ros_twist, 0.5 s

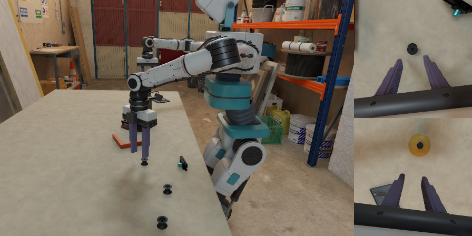R 440 -402 148, 0 0 -100, 99 10 0, 40. L 441 368 59, 0 0 -100, -72 69 0, 50. Base. Camera 381 1245 491, -8 -94 -32, -100 7 4

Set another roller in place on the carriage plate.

right_twist: {linear: {x: 0.000, y: 0.000, z: 0.000}, angular: {x: 0.00, y: 0.00, z: 0.00}}
right_gripper: {position: 0.040}
left_twist: {linear: {x: -0.020, y: -0.020, z: -0.033}, angular: {x: 0.00, y: 0.00, z: 0.00}}
left_gripper: {position: 0.050}
cmd_vel: {linear: {x: 0.000, y: 0.000}, angular: {z: 0.000}}
